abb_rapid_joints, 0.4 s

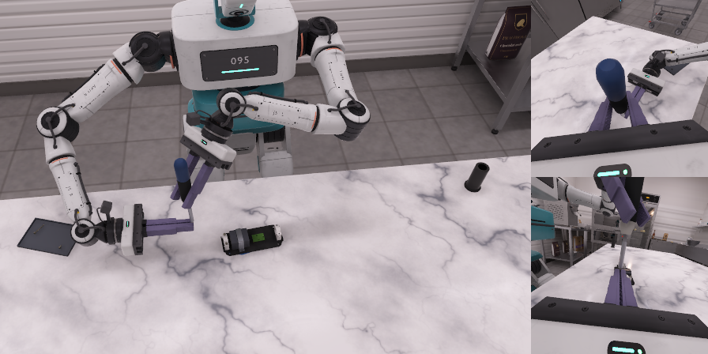R joints 50 59 -76 74 -11 73 -115, 454 -182 838, 1 100 -7, 100 -1 0, 2. L joints 81 4 -74 102 53 -74 45, 463 -185 959, 45 -54 -71, -77 -64 0, 30. Torso joints 275. Base. Camera 1164 -101 1821, -65 11 -76, 16 99 0
T_ROB_R: MoveAbsJ [49.6,58.9,-75.8,74.5,-10.7,73.0,-115.4], vmax, fine, tool0;
T_ROB_R: g_MoveTo 1.8;
T_ROB_L: MoveAbsJ [81.5,4.1,-74.1,102.0,53.3,-74.4,45.0], vmax, fine, tool0;
T_ROB_L: g_MoveTo 30.2;
Set_torso [275.4];
Set_base [0.0,0.0,0.0];

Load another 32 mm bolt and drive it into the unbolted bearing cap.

T_ROB_R: g_MoveTo 0.0;
T_ROB_L: MoveAbsJ [80.7,4.3,-74.7,102.4,52.5,-74.0,45.2], vmax, fine, tool0;
T_ROB_L: g_MoveTo 0.0;
Set_base [-0.1,0.0,0.0];
